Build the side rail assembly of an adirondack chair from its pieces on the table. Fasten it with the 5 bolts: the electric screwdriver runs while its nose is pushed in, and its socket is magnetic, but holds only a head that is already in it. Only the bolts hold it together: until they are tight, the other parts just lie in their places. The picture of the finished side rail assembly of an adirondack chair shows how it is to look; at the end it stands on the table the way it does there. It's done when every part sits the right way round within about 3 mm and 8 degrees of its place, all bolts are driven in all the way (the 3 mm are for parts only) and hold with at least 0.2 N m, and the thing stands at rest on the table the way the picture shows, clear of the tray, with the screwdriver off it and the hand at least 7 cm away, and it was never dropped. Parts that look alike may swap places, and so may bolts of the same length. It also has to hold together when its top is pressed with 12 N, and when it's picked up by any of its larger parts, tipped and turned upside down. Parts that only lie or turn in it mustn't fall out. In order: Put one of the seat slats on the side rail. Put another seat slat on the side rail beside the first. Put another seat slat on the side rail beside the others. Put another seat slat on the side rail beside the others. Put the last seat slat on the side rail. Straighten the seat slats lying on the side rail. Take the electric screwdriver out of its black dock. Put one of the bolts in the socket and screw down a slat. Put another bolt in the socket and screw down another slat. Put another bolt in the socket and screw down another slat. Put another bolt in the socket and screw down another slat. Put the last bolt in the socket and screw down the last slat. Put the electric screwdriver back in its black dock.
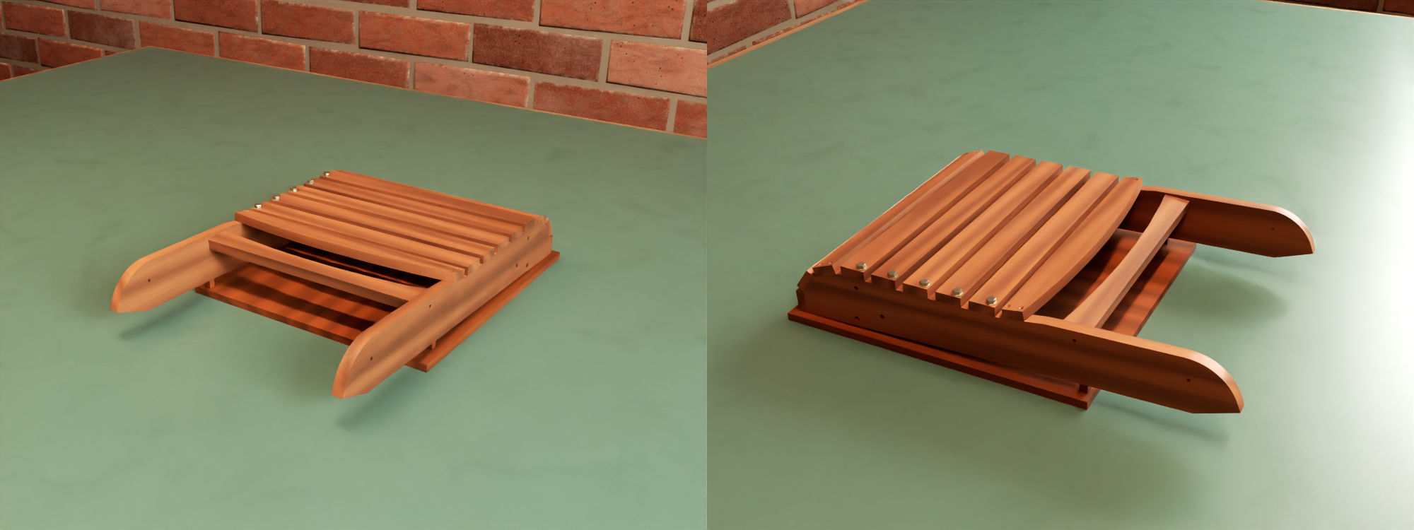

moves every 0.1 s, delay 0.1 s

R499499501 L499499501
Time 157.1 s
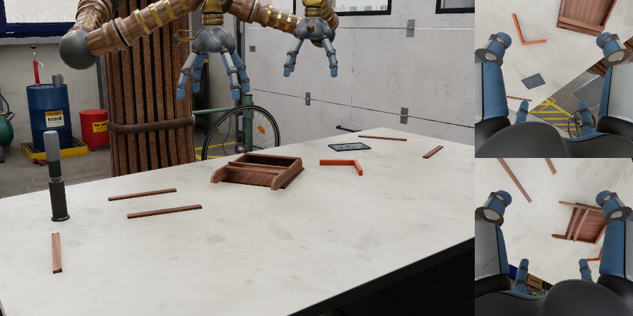C515 R482544610500600500585500553195t500390679i609500679m500609679r391500679e386515615 L565539691500600500415500447195t500610679i610500679m500390679r390500679e590511783

hold
hold
R498500500 L498499500
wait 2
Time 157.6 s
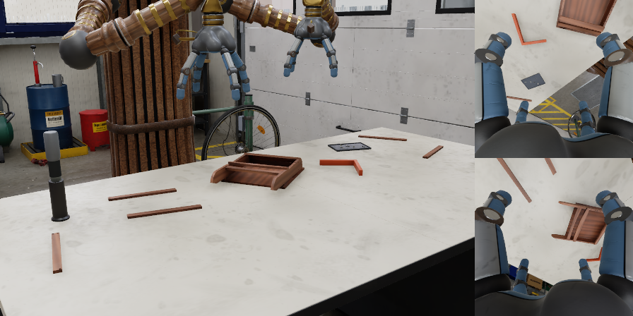C515 R482544610500600500585500553195t500390679i609500679m500609679r391500679e386515615 L565539691500600500415500447195t500610679i610500679m500390679r390500679e590511783

hold
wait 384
Re497487495
Re492476491
Re491472490
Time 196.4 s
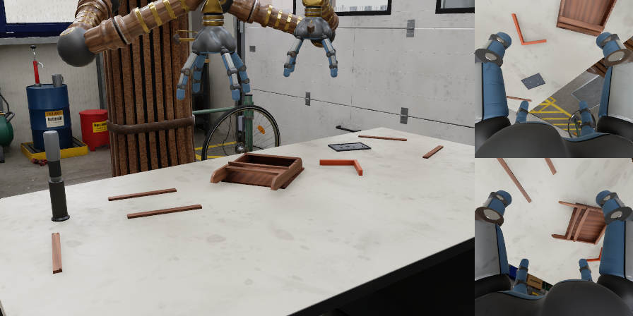C515 R482544610500600499585501553195t500390679i609500679m500609679r391500679e385512614 L565539691500600500415500447195t500610679i610500679m500390679r390500679e590511783

Re492472491
R499498500e493471492
Re494471494
Re495471495
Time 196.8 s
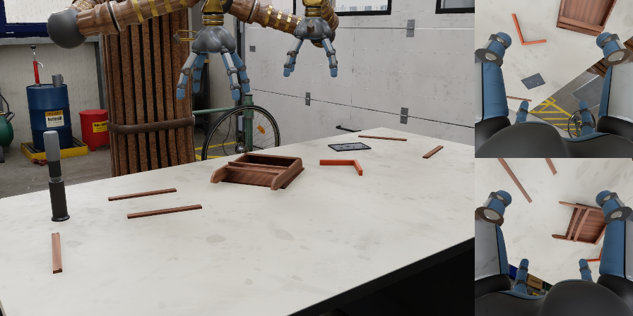C515 R482544610499600499585501553195t500390679i609500679m500609679r391500679e381500611 L565539691500600500415500447195t500610679i610500679m500390679r390500679e590511783

Re495470495
Re496471495
Re497470497
Re498470498
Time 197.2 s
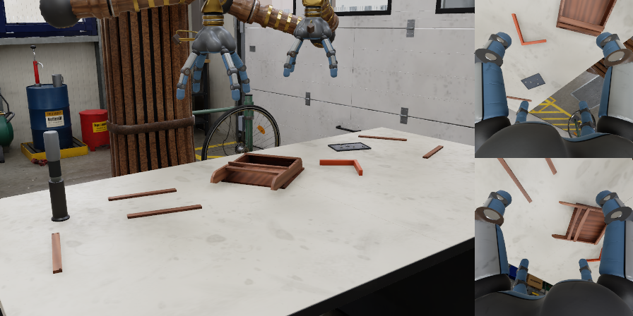C515 R482544610499600499585501553195t500390679i609500679m500609679r391500679e379486608 L565539691500600500415500447195t500610679i610500679m500390679r390500679e590511783

Re499469499
Re501471500 Le501502497
Re502472500
Le501503496
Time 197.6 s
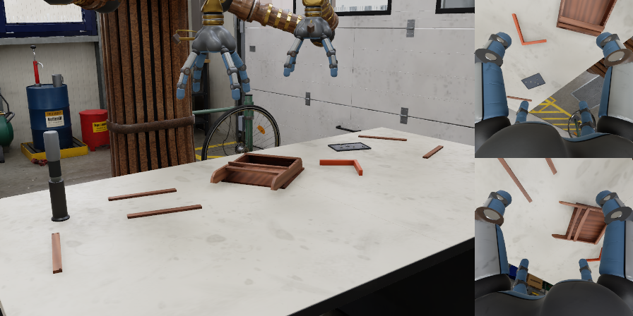C515 R482545610499600499585501553195t500390679i609500679m500609679r391500679e378471608 L565540692500600500415500447195t500610679i610500679m500390679r390500679e590510784

Re501495500
hold
hold
hold
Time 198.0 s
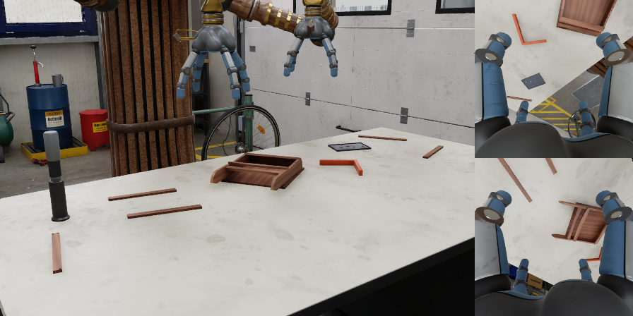C515 R482544610500600500585500553195t500390679i609500679m500609679r391500679e378467608 L565539691500600500415500447195t500610679i610500679m500390679r390500679e590509784

hold
Ri501500500r499500500
Ri507500497r493500497
Ri517500492r483500492
Ri526500486r474500486
Ri525500485r475500485
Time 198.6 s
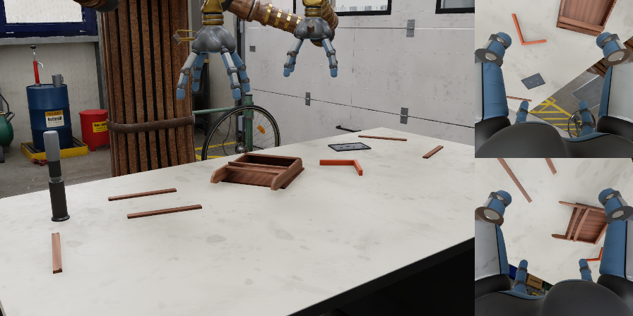C515 R482544610500600500584500553195t500390679i617500676m500609679r383500676e378467608 L565539691500600500415500447195t500610679i610500679m500390679r390500679e590510784

Ri520500486r480500486
hold
hold
hold
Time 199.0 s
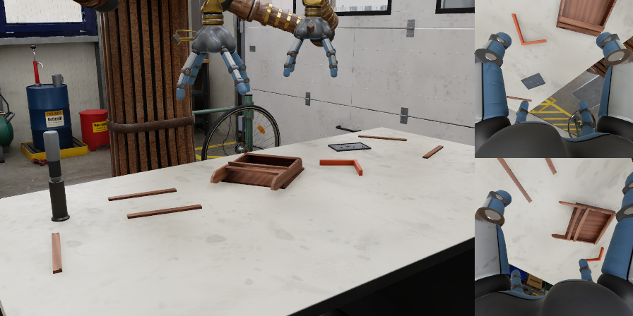C515 R482544610500600500584500553195t500390679i644500659m500609679r356500659e378467608 L565539691500600500415500447195t500610679i610500679m500390679r390500679e590510784

hold
Li503500499r497500499
Li513500495r487500495
Li523500489r477500489
Li529500483r471500483
Li523500484r477500484
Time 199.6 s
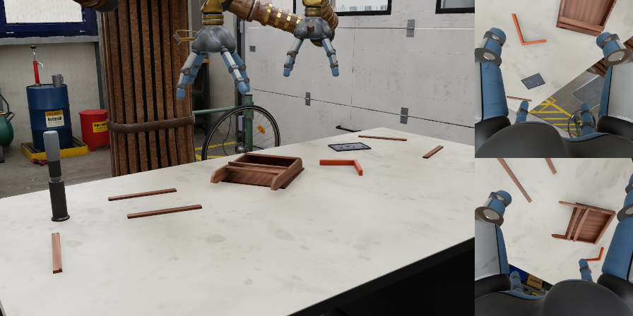C515 R482544610500600500584500553195t500390679i645500658m500609679r355500658e378467608 L565539691500600500415500447195t500610679i622500674m500390679r378500674e590510784

Li512500490r488500490
Li505500495r495500495
Li505500496r495500496
Li505500496r495500496
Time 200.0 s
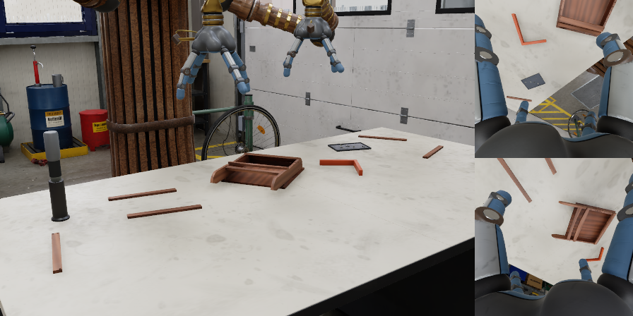C515 R482544610500600500584500553195t500390679i645500658m500609679r355500658e378467608 L565539691500600500415500447195t500610679i641500662m500390679r359500662e590510784

hold
Li503500497r497500497
hold
hold
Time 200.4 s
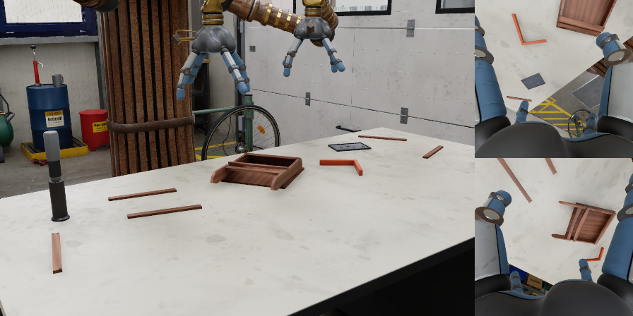C515 R482544610500600500584500553195t500390679i645500658m500609679r355500658e378467608 L565539691500600500415500447195t500610679i645500659m500390679r355500659e590510784

hold
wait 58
R498501500500501500500t500503500m500497500 L500500501t500497500m500503500
R494507497500504500500t500509500m500492500 L505503506t500491500m500509500e502492509
R489514492500509500500t500512500m500488500 L511507513500499500500t500488500m500512500e505482522
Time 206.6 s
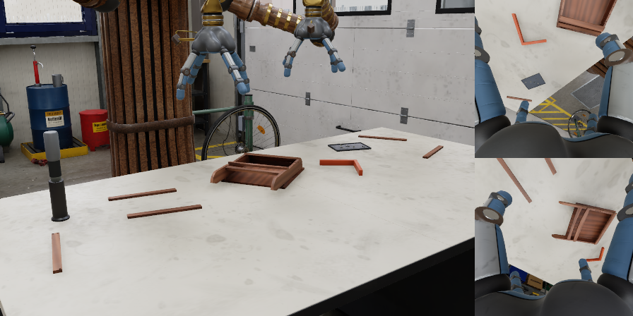C515 R482545610500600500585500552195t500392679i645500658m500607679r355500658e378467608 L566540692500600500415500447195t500608679i646500657m500392679r354500657e590510784

R484524485500518500500t500510500m500489500 L518512522500497500500t500490500m500511500e506472536
R478534479500527500500t500507500m500489500 L524517528500496500500t500493500m500511500e504465545
R474537478499533499500t500505500m500489500 L528519531499496500500t500495500m500511500e501464546
R471537478499538499500t500505500m500489500 L530520531499495500500t500495500m500511500e495481541
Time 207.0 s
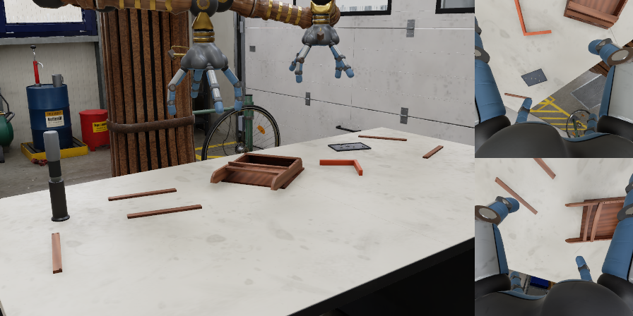C515 R474557602499600500598501522167t500406679i645500658m500593679r355500658e372473608 L576546701500600501418500443167t500594679i646500657m500408679r354500657e592498799

R472536478500540500500t500506500m500489500 L530519531500494500500t500494500m500511500
R474535478500541500500t500507500m500489500 L530519531500494500500t500493500m500511500
R474536478499542500500t500508500m500489500e484524505 L531520532500494500500t500492500m500511500e488510529
R474534478499542500500t500508500m500489500 L532519532500494499500t500492500m500512500
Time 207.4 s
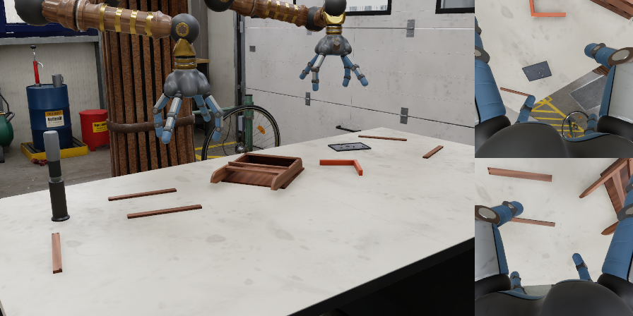C515 R463572594500600500595500467149t500412679i645500658m500581679r355500658e361484610 L588555713499600500422500437148t500588679i646500657m500420679r354500657e589496817

R474534478499540500500t500508500m500488500e486524506 L531519531500494499500t500492500m500512500
R474536477499538500500t500508500m500488500 L531519531500494499500t500492500m500512500e489507521
R477537477500533500500t500508500m500488500 L530520531500494499500t500492500m500512500
R479538480500527500500t500501500m500495500 L529520531500493499500t500492500m500512500e489506517
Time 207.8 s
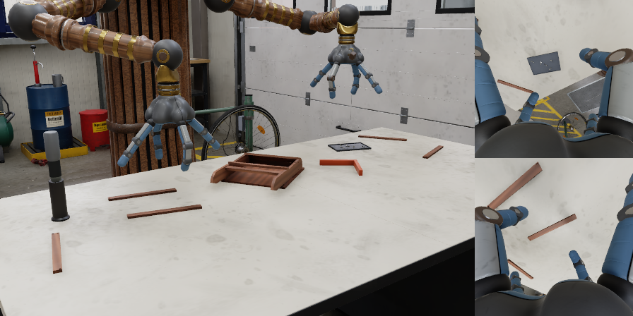C515 R451590583499600500551501414121t500424679i645500658m500565679r354500658e354494613 L605565728500600500429500429121t500576679i646500657m500436679r354500657e583499829

R485532487499517500500t500502500m500495500 L528520529500493500500t500490500m500512500
R490520493498507499500t500504500m500494500 L529519528500494499500t500489500m500513500
R495509498499502499500 L531519528500494499500t500488500m500513500e494506508
R498502500t500505500m500494500 L532518529500493499500t500495500m500506500
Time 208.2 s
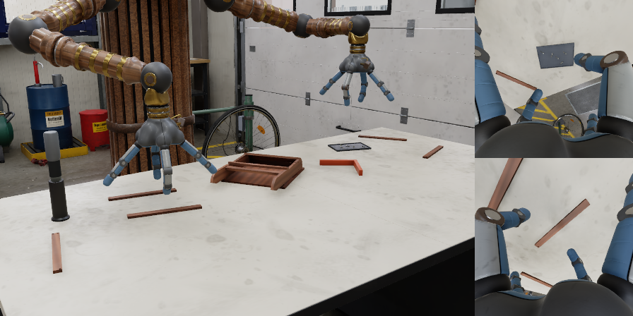C515 R445602578500600500531500405112t500427679i645500658m500559679r354500658e352503616 L617573739499600500436500423097t500565679i646500657m500448679r354500657e579503836

Rt500505500m500494500 L532519531500493499500t500494500m500506500e495505505
R499499500t500505500m500494500 L532520532500494499500t500494500m500506500
Rt500505500m500494500 L530520531500495499500
Rt500505500m500494500 L528520529500495499500t500494500m500506500e498506500
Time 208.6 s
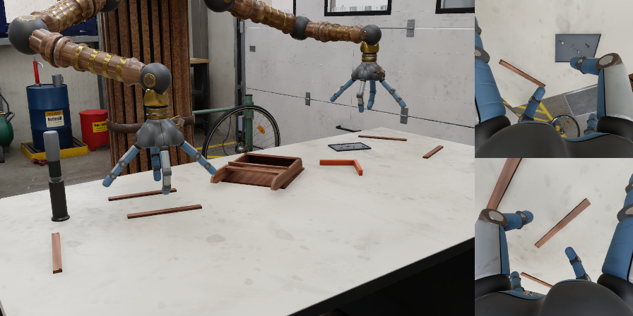C515 R445602577500600500531500405096t500434679i645500658m500550679r354500658e352504617 L634584754499600500445499417076t500555679i646500657m500459679r354500657e576505840

Rt500506500m500494500 L529520529500494499500t500494500m500506500
Rt500506500m500494500 L530520530500495499500t500494500m500506500
Rt500506500m500494500 L529522529501496498500t500494500m500506500e502505493
Rt500506500m500494500 L527523526501496498500t500494500m500506500
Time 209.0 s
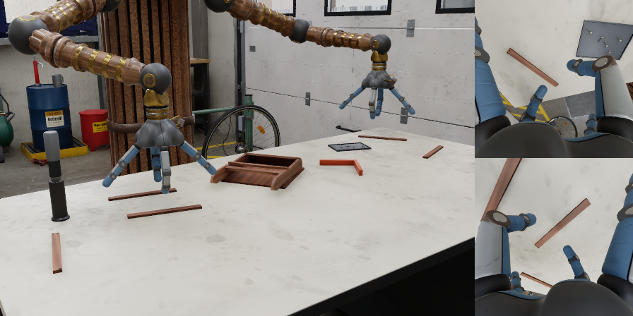C515 R445602577500600500531500405082t500441679i645500658m500543679r354500658e352504617 L648594767499600500451499413062t500548679i646500657m500466679r354500657e575509840

Rt500506500m500494500 L520520518t500494500m500506500
Rt500506500m500494500 L512515510500499499500t500494500m500506500
Rt500506500m500494500 L505507504t500494499m500506499
Rt500506500m500494500 Lt500494499m500507499
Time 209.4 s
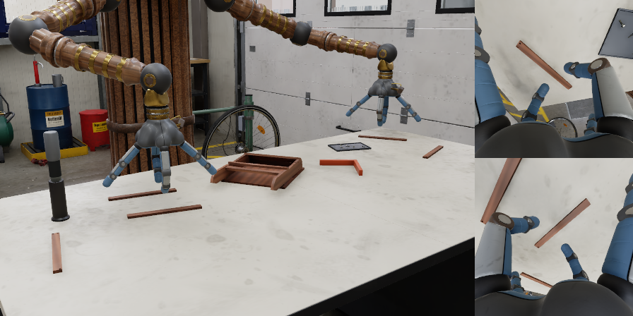C515 R445603577500600500531500405067t500449679i645500658m500536679r354500658e352504617 L657602774499600500454499411048t500540679i646500657m500472680r354500657e575511836

Rt500506500m500494500 L499498500t500495500m500506500
Rt500506499m500494499 Lt500496500m500505500
Rt500506499m500494499 Lt500496500m500505500
R499503500t500506500m500494500 L499502500t500495500m500506500
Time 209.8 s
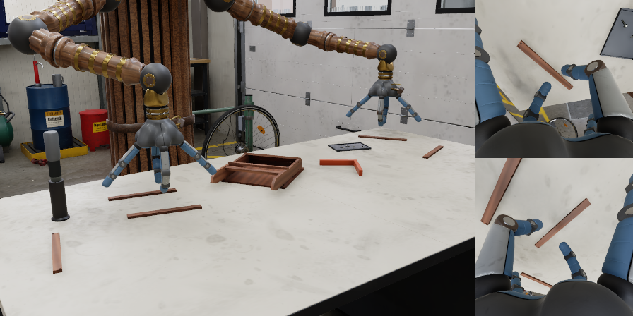C515 R445602578500600500531500405053t500457679i645500658m500529679r354500658e352504617 L657602774500600500454500411035t500534679i646500657m500479679r354500657e575512836

R499509500m500495500 L499509500t500495500m500506500e502508499
R499516501t500504500m500495500 L498515500t500495500m500506499e502515499
R499517501t500505500m500494500 L498516500t500495500m500506499e502518499
R499512500t500505500m500495500 L499511500t500495500m500506500
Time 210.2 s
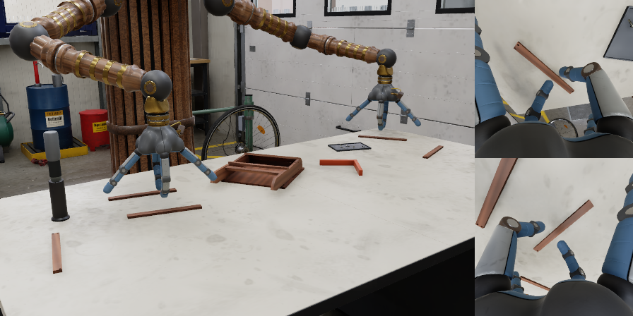C515 R445607578500600500531500405042t500462679i645500658m500524679r354500658e352508617 L657607774500600500454500411023t500528679i646500657m500485679r354500657e576515836

R499506500t500505500m500494500 L499505501t500495500m500505500
Rt500505500m500494500 Lt500495500m500505500
R498500501t500505500m500494500 Lt500495500m500504499
Rt500505500m500494499 Lt500495500
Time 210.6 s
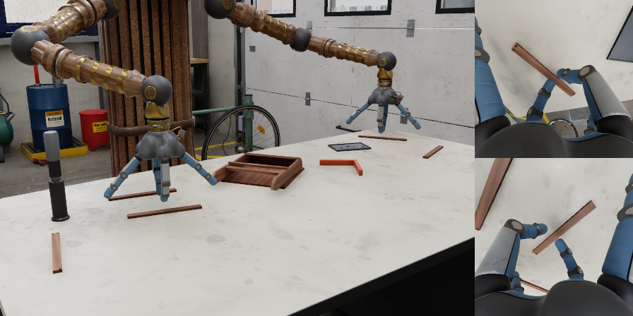C515 R445610577500600500531500405029t500469679i645500658m500517679r354500658e352511617 L657610774500600500454500411011t500522679i646500657m500491679r354500657e576518836

Rt500505500m500494499 Lt500495500m500502500
Rt500505500m500494500 Lt500495500
Rt500505500m500495500 Lt500495500
Rt500505500m500495500 Lt500495500
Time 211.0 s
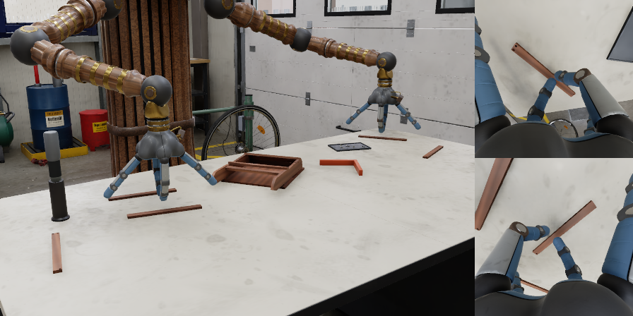C515 R445610578500600500531500405015t500476679i645500658m500510679r354500658e352511617 L657611774500600500454500411001t500515679i646500657m500494679r354500657e576518836

Rt500506500 Lt500495500
Rt500506500 Lt500494500
Rt500506500 Lt500497499m500501499
Rt500506500 Lt500496497i497500503m500507496r503500503
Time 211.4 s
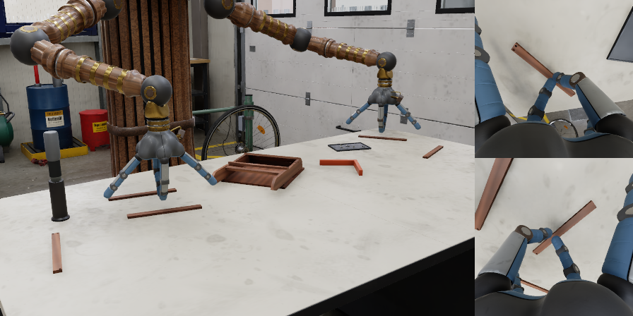C515 R445610578500600500531500405005t500482679i645500658m500506679r354500658e352511617 L657610774500600500454500411000t500510680i646500657m500493680r354500657e576518836

Rt500506500 Lt500496497i493500506r507500506
Rt500506500 Li493500506m500508496r507500506
Rt500506500 Lt500495498i493500506m500507496r507500506
Rt500503498m500497498 Li493500506r508500506
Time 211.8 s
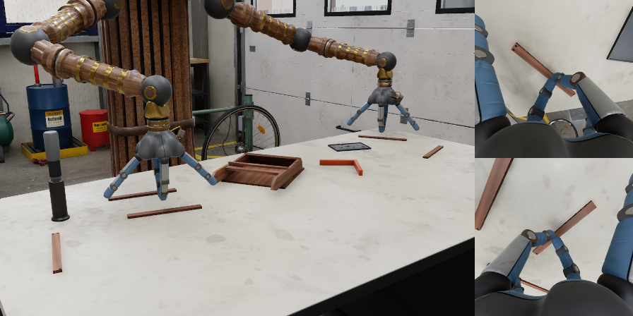C515 R445610578500600500531500405000t500489680i645500658m500507680r354500658e352511617 L657611774500600500454500411000t500510679i640500663m500494679r360500663e576518836

Rt500505497i495500504m500493496r505500504 Li494500504r506500504
Ri493500506r507500506 Li498500501r502500502
Rt500505497i492500506m500493496r508500506 Li499500501r503500502
Ri492500506r508500506 Li496500503r504500503
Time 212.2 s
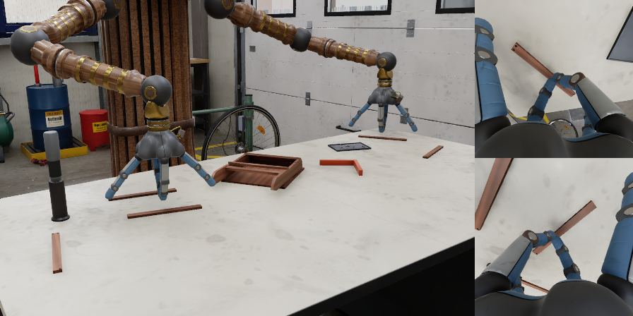C515 R445610578500600500531500405000t500491679i641500662m500506679r359500662e352511617 L657611774500600500454500411000t500509679i634500667m500494679r366500667e576518836

Ri492500506r508500506 Li496500503r502500502
Ri492500505r508500505 Li500500499r501500501
Ri493500505r507500504 Li501500499r499500499
Ri495500503r505500503 Li499500500r498500498
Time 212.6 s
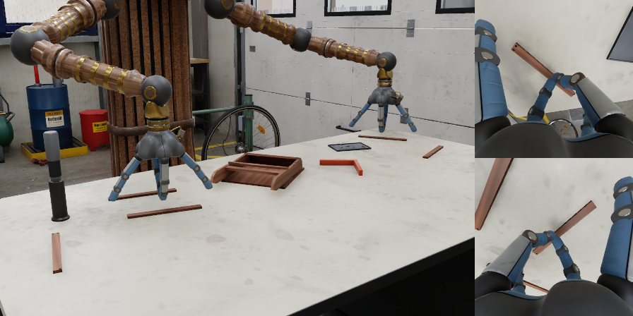C515 R445610578500600500531500405000t500491679i630500669m500506679r370500669e352511617 L657611774500600500454500411000t500509679i631500669m500494679r368500669e576518836

Ri497500502 Li495500503
Rr502500501 Lr502500501
Li496500502r504500503
Li498500501r505500503
